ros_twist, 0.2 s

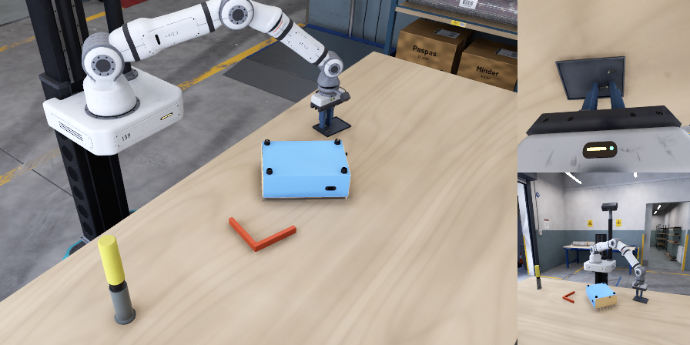R 463 570 16, 0 0 -100, -20 -98 0, 20. Base. Camera 1318 -759 978, -53 60 -60, 75 66 0

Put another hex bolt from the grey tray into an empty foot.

twist: {linear: {x: 0.000, y: -0.003, z: 0.020}, angular: {x: 0.00, y: 0.00, z: -0.32}}
gripper: {position: 0.011}
cmd_vel: {linear: {x: 0.000, y: 0.000}, angular: {z: 0.00}}
